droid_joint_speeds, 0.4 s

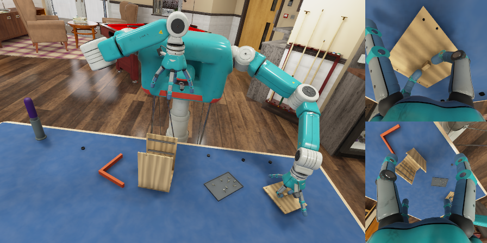R joints 90 24 -47 101 97 -115 7, 355 -25 385, 0 0 -100, 1 100 0, 126, tips 0 -73 123, 72 0 123, 0 72 123, -72 0 123. L joints 44 65 -63 71 -98 66 -50, 464 496 18, 0 0 -100, 44 -90 0, 30, tips 0 22 111, 96 0 108, 0 -22 111, -96 0 108. Torso joints 477. Base. Camera 1038 39 695, -83 -1 -55, -9 99 11

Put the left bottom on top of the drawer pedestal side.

[0.00, 0.00, 0.00, 0.00, 0.00, 0.00, 0.00, 0.00, 0.000, 0.000, 0.000, 0.000, 0.000, 0.000, 0.000, 0.000, 0.000, 0.000, 0.000, 0.000, -0.01, -0.02, -0.01, -0.02, -0.01, -0.02, -0.01, 0.76, 0.000, 0.000, 0.000, 0.000, 0.000, 0.000, 0.000, 0.000, 0.000, 0.000, 0.000, 0.000, 0.000, 0.000, 0.000, 0.000]
